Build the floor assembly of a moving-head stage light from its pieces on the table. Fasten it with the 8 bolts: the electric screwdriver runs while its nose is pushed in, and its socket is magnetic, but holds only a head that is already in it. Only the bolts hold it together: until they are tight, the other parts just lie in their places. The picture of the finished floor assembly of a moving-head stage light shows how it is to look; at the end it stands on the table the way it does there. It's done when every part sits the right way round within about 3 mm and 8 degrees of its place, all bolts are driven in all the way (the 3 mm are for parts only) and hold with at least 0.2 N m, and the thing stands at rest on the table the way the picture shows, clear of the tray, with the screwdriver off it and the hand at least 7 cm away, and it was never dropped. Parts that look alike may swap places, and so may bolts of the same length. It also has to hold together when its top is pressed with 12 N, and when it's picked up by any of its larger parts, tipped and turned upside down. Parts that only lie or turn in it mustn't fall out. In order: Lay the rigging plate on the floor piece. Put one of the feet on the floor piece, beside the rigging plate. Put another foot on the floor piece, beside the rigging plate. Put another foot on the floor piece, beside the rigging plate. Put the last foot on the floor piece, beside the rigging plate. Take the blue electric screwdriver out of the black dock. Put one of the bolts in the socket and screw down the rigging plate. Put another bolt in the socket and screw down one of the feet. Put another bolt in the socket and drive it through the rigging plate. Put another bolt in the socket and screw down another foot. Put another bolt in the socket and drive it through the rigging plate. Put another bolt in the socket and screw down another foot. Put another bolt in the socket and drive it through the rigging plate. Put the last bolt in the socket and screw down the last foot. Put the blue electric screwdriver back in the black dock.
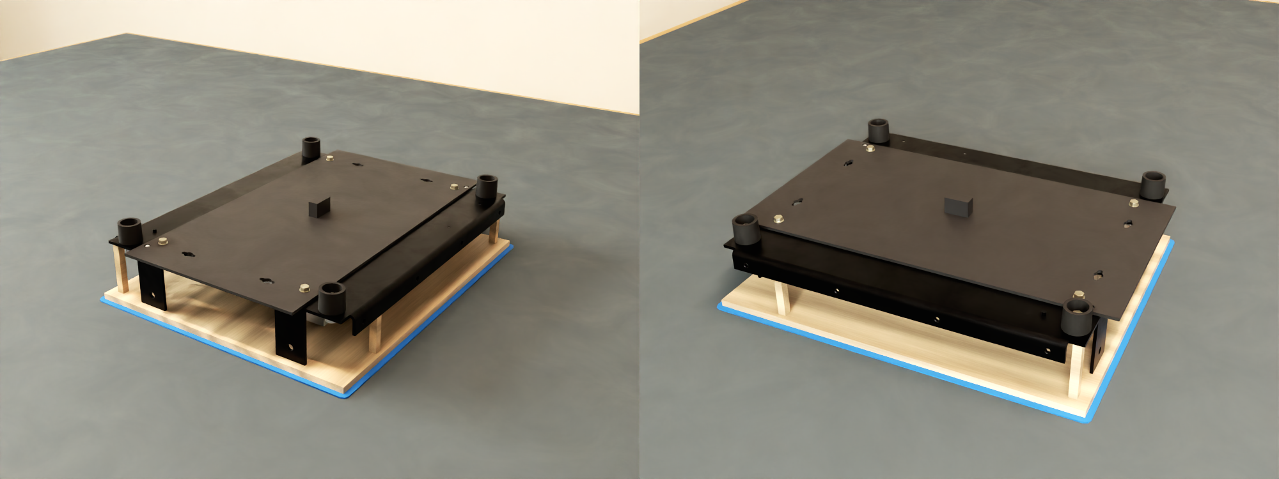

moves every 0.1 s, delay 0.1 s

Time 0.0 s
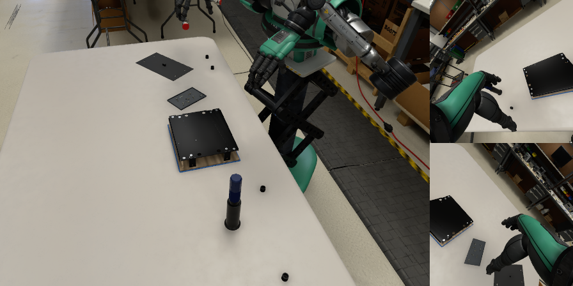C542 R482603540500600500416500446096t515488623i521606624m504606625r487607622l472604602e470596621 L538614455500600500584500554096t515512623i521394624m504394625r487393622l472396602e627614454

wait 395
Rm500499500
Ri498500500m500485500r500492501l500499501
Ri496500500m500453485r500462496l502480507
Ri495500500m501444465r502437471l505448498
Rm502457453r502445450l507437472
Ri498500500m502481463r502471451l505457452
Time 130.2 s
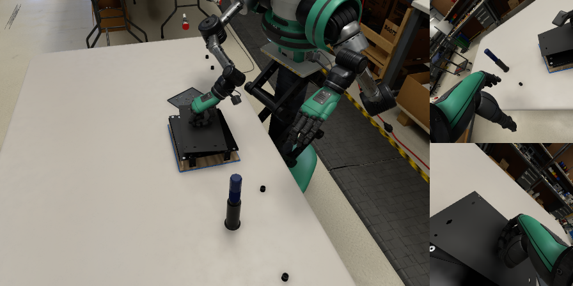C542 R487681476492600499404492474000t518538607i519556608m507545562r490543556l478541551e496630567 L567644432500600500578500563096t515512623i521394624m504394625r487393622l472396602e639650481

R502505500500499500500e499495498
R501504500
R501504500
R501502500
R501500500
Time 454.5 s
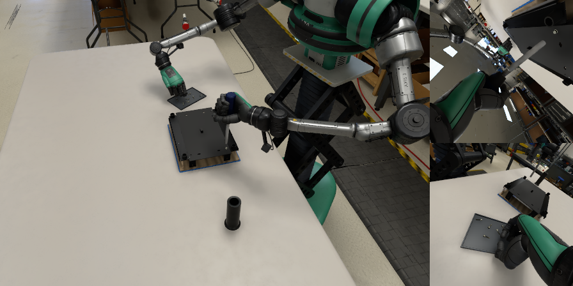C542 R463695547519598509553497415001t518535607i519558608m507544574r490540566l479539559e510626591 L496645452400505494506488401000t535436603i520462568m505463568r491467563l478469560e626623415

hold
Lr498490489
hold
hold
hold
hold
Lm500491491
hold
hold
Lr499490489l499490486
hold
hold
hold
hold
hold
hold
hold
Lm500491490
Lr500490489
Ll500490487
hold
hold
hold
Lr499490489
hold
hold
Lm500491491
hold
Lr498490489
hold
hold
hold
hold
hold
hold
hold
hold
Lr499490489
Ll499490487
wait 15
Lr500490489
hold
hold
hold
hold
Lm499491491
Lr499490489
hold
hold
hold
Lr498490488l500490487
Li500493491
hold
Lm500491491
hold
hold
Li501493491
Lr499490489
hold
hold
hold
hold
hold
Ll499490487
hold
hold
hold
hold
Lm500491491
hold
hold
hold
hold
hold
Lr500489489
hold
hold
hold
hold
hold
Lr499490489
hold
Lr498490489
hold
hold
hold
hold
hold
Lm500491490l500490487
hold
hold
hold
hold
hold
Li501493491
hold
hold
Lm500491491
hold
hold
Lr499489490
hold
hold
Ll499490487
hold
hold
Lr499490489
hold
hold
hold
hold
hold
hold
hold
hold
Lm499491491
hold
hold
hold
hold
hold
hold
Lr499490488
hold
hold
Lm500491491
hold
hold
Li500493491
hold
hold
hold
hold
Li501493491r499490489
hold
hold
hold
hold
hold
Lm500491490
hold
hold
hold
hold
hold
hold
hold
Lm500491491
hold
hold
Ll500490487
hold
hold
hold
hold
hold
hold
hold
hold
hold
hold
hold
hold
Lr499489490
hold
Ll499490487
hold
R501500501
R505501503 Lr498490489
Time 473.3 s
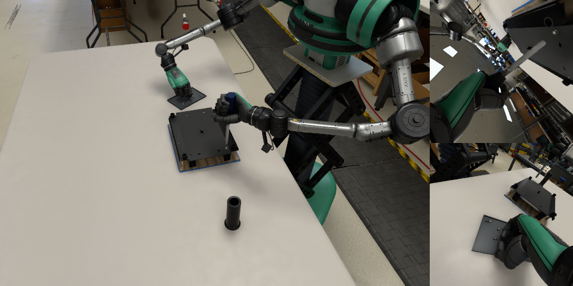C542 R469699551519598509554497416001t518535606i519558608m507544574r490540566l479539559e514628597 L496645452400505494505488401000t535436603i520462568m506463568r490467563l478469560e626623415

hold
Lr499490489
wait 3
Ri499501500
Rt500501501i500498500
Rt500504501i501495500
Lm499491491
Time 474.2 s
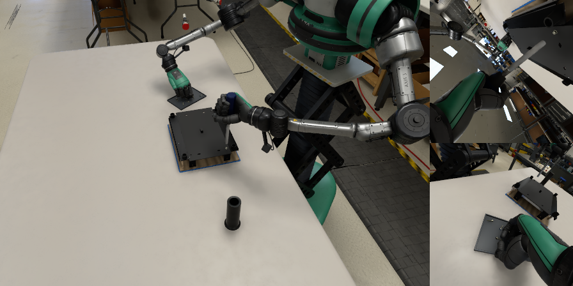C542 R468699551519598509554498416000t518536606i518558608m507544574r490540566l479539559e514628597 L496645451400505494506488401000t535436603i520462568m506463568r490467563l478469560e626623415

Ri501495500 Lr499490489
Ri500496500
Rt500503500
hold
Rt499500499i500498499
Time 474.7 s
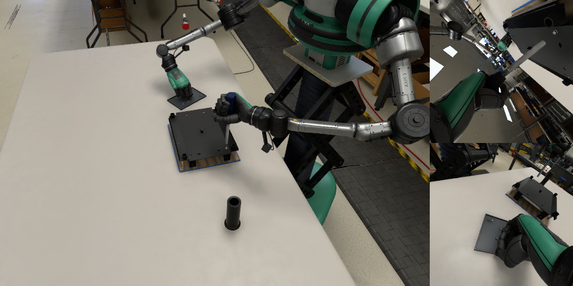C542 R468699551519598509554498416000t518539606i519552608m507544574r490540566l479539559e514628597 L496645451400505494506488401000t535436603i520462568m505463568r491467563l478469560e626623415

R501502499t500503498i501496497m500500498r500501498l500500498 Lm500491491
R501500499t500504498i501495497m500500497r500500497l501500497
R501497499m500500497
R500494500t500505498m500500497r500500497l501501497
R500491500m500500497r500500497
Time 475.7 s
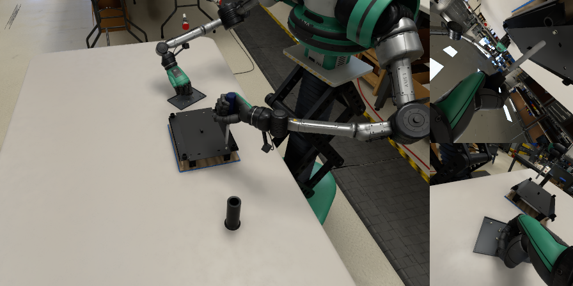C542 R469696551519598509554497416000t518539606i519551608m507544566r491540558l479540553e515627598 L496645451400505494506488401000t535436603i520462568m505463568r491467563l478469560e626623415

Rm500500497
Rm500501498r500501499l500501499 Lr499490489
Rl500501499
Rr500501499
Rr500501499
hold
Rr500502499 Lr498490489
hold
Lm500491490
hold
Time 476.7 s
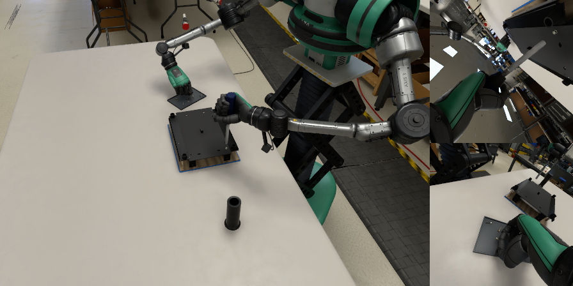C542 R469696551519598509554497416000t518539606i519551608m507545563r490543556l478542551e514627598 L496645451400505494506488401000t535436603i520462568m506463567r491467563l478469560e626623415

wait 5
Lm500491491r499489489
hold
R500499500 L500498501l500489487
R500497500 L498494503
R500495500 L495490507
R500493498500501499500 L489485516500501499500
R500492496499503497500 L482481526
R500491493499505495500 L474477533500502499500l499490487
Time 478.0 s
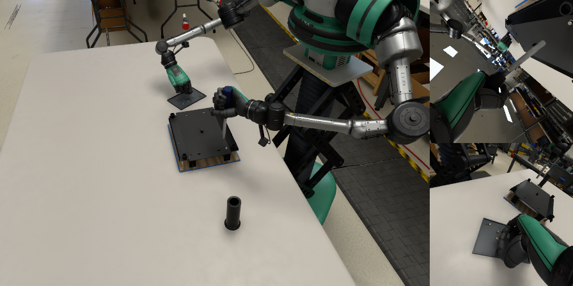C542 R469693550522597508552496415000t518539606i519551608m507545563r490543556l478542551e514627598 L490639459400505495505488401000t535436603i520462568m506463567r491467563l479469560e619620412

R501491491499506494500 L470476538500503499500i501493491
R500491488498507494500 L470476540500503499500
R500491488498508493500 L473476542500503499500
R500490487497509491500 L473476542500503499500
R499489486497510490500 L472476542500504499500
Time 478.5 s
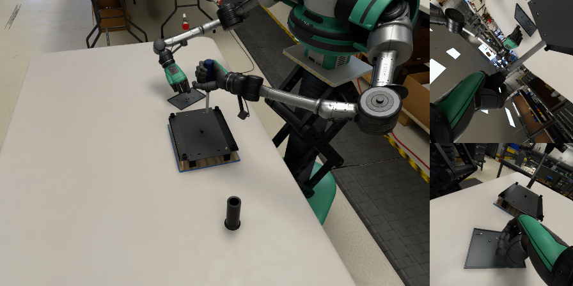C542 R469688543535593501538486409000t518539606i519551608m507545563r490543556l478542551e513628595 L474626481400505500499488401000t535436603i520462568m506463567r491467563l478469560e593606410

R498489487496512489500 L472475541500504499500
R497488487496512488500 L472475540500504499500
R497487489496512488500 L471475540499504499500
R497487491495513488500 L471477541499504498500
R498489492495513488500 L470476542500504499500
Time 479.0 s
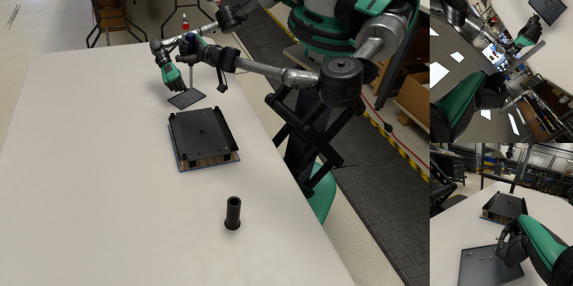C542 R468683537551585486515475404000t518539606i519551608m507545563r490543556l478542551e512628591 L461616500400506506493487401000t535436603i520462568m506463567r491467563l478469560e570591420

R498489493495512488500 L470476542500504499500
R497489493495512488500e500500500 L471477543500504499500
R497489493494512487500 L472477541500504499500
R497489494494512487500 L475479538500503499500r499489490
R498489494494511487500 L479482532500502499500
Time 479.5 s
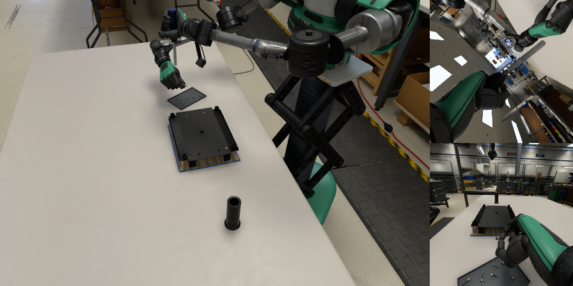C542 R467676532564569466488466407000t518539606i519551608m507545563r490543556l478542551e513630591 L445605521401507513486487402000t535436603i520462567m506463567r491467563l478469560e554584439

R498489495494511488500 L485487523500502499500
R499490495493511487500 L491491514
R498490495493511487500 L496495506
R497490495494511487500
R496490495493510487500
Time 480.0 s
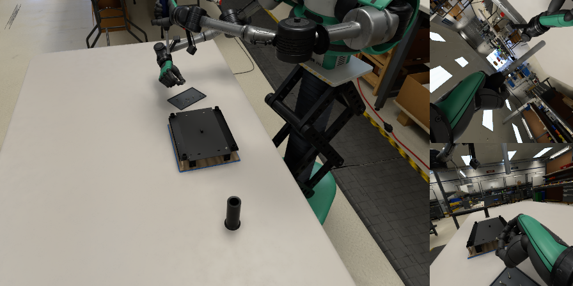C542 R466670529569549447462462416000t518539606i519551608m507545563r490543556l478542551e517633591 L441601528401507514485487402000t535436603i520462567m506463567r491467563l478469560e551583447

R497490495493510486500
R497490495493510486500
R498490496493509486500
R498489495493509486500
R498488495493509486500
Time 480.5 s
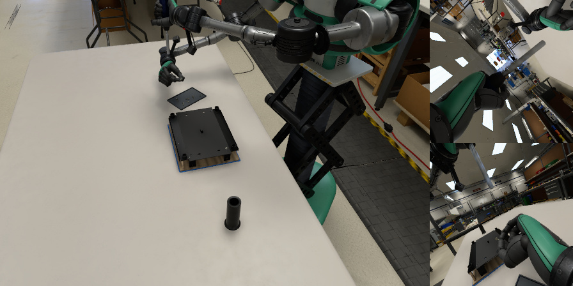C542 R464664526567521429437466430000t518539606i519551608m507545563r490543556l478542551e522637592 L441601528401507515485487402000t535436603i520462567m506463567r491467563l478469560e551583447

R497488496493509486500
R497488496493509485500 Lr499490489
R497487496493508485500
R497486496493508485500
R496486497493508485500e515507507
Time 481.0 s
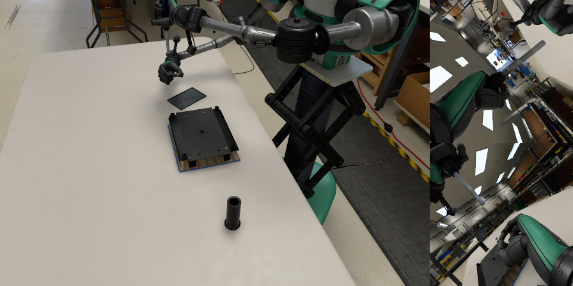C542 R462656523558496418420477445000t518539606i519551608m507545563r490543556l478542551e530641593 L441601528401507515485487402000t535436603i520462567m506463567r491467563l478469560e551583447

R496486498494508485500
R495486500494507486500
R494485502495507487500
R494487504495506489500
R495487505496505490500
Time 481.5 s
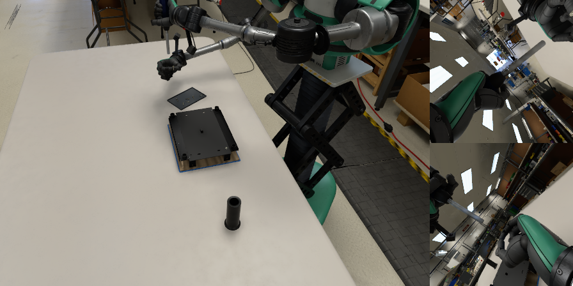C542 R459649523545478414411491455000t518539606i519551608m507545563r490543556l478542551e537644597 L441601528401507515485487402000t535436603i520462567m506463567r491467563l478469560e551583447

R496488504496504491500
R496488504497504492500e510502501
R498489502498503494500
R499490501498502496500e508503499 Li500493491m499491491
R500492501499501498500
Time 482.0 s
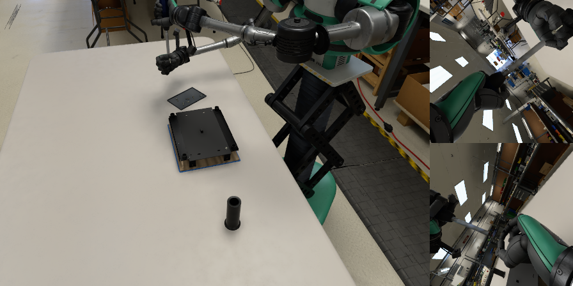C542 R457643525537468413408501461000t518539606i519551608m507545563r490543556l478542551e541645598 L441601528401507515485487402000t535436603i520462567m505463567r491467563l478469560e551583447

R500494500
R500496500 L500499500
hold
hold
hold
hold
Ll499490488
hold
Li501493491m500491491
hold
Ll499490487
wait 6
Lr498489490
hold
hold
hold
Lm500491491
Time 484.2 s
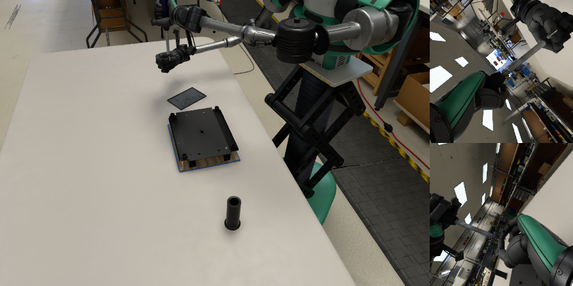C542 R456641525536468413408502461000t518539606i519551608m507545563r490543556l478542551e541645598 L441601528401507515485487402000t535436603i520462567m505463567r491467563l478469560e551583447

hold
hold
Lr499490489
hold
hold
hold
Ll500490486
hold
hold
hold
hold
hold
hold
Lr499489489
hold
hold
hold
hold
hold
Rt501505497
Ll499490487
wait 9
Li501493491l500490487
Lm500490492
hold
hold
hold
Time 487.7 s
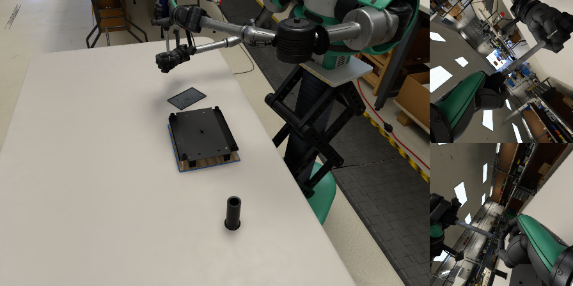C542 R456641525536468413408502461000t518539606i519551608m507545563r490543556l478542551e541645598 L441601528401507515485487402000t535436603i520462567m506463568r491467563l478469560e551583447

hold
Lm500491491
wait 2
L500499500500501500500r499489490
R500498500 L501499502500505500500
R499497499500499500500 L501500504500508499500l499490487
R499496499 L501500504500510499500
R499497500500499500500 L501499503500510500500
R500498500 L501499501500507500500
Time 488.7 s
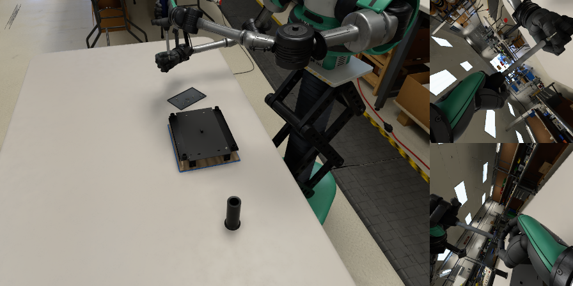C542 R456640525537468413408502460000t518539606i519551608m507545563r490543556l478542551e541645598 L441601530404507526473487404000t535436603i520462567m506463568r491467563l478469560e550590449

L501499501
hold
hold
Lr499490489
hold
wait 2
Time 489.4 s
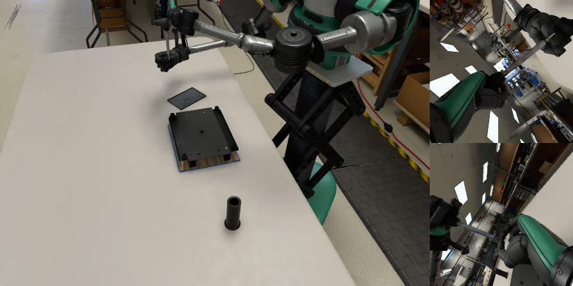C542 R456640525537468413408502460000t518539606i519551608m507545563r490543556l478542551e540644598 L441601530405507530470487406000t535436603i520462567m505463567r490467563l478469560e550591449

hold
hold
hold
Lm499491490
hold
hold
hold
hold
Lm500491491
hold
hold
hold
hold
hold
hold
hold
hold
hold
Ll500490487
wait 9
Lr498490490l499490487
hold
Li500493490
hold
hold
hold
hold
Li501493491
Lr499489490
hold
hold
hold
hold
Lm500490492
hold
hold
hold
Lm500491491
hold
Lr499490489
hold
R500498500500499500500
R500497500
R500497500500498500500 Ll500490487
R501498500500498500500
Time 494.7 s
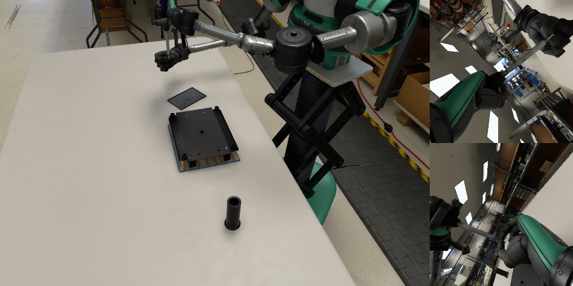C542 R456639525539468414409502458000t518539606i519551608m507545563r490543556l478542551e540644598 L441601530405507530470487406000t535436603i520462567m506463568r491467563l478469560e550591449

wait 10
Ll499490487
hold
hold
hold
hold
hold
Lm499491490
hold
Li501493492
hold
Lm500491491r499489490
hold
hold
hold
hold
R500498500
R499497499
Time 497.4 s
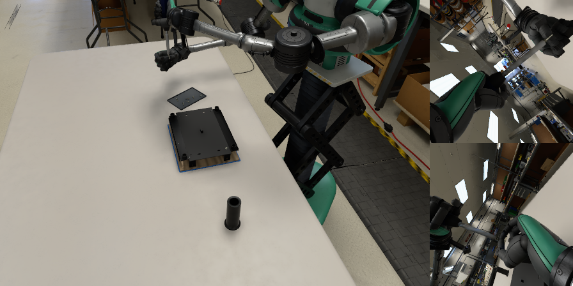C542 R456639525540468414409502458000t518539606i519551608m507545563r490543556l478542551e539644598 L441601530405507530470487406000t535436603i520462568m505463567r491467563l478469560e550591449

R499497499500498500500
R500498500500496500500
R500499501500494500500i501496498
R500499500500491500500
R500499499500489500500
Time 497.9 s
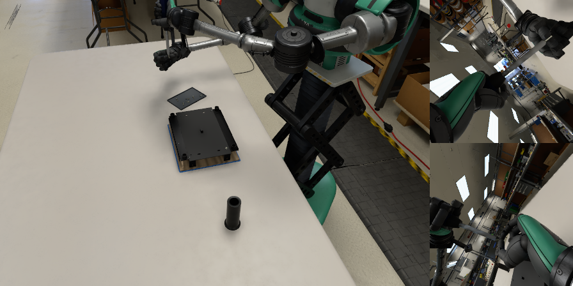C542 R456638525547468418413502450000t518539606i520551608m507545563r490543556l478542551e535642598 L441601530405507530470487406000t535436603i520462568m505463567r491467563l478469560e550591449

R500499499500487501500
R500499499500487501500
R500498500500488500500 Li500493491
R500499500501490500500 Ll500490487
R500499499501493500500
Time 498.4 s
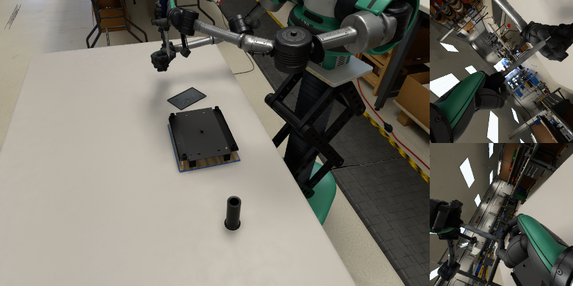C542 R456638525563468429426502433000t518539606i520551608m507545563r490543556l478542551e524638593 L441601530405507530470487406000t535436603i520462567m505463567r491467563l478469560e550591449

R501500499500496500500
Li501493491
R501501500
R500502500
hold
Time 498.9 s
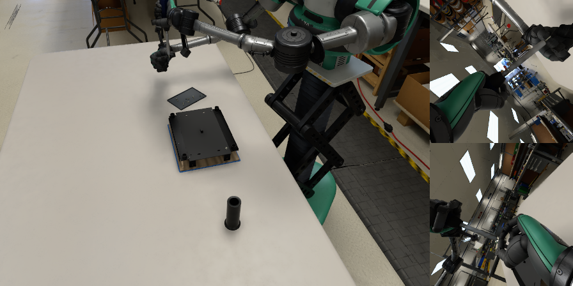C542 R457639525565468432428502430000t518539606i520551608m507545563r490543556l478542551e522637592 L441601530405507530470487406000t535436603i520462567m505463567r491467563l478469560e550591449

hold
hold
hold
hold
Lr499490489l499490487
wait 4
Lm500490492
hold
hold
